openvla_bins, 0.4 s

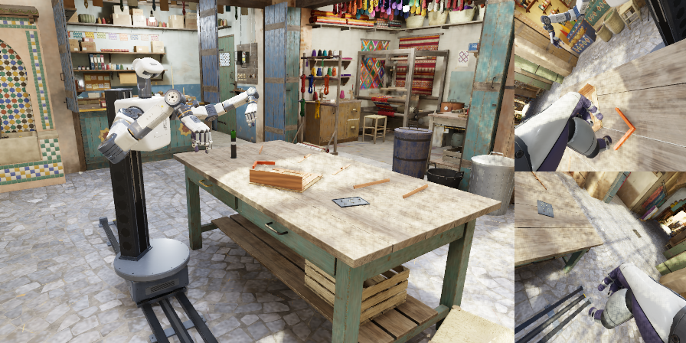R -221 -88 1402, 1 96 28, 87 13 -47, 21, tips 15 22 125, 15 72 125, 7 43 75, -10 40 66, -21 39 59. L -36 -307 2322, 21 96 19, 34 -25 91, 20, tips 15 -22 124, 15 -71 126, 6 -44 74, -10 -40 66, -21 -39 59. Base. Camera 609, -1 -96 -28

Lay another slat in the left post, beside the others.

128 128 128 128 128 128 55 128 128 128 128 128 128 128 128 128 128 128 128 128 128 128 128 128 128 128 128 128 55 128 128 128 128 128 128 128 128 128 128 128 128 128 128 128 63 190 138
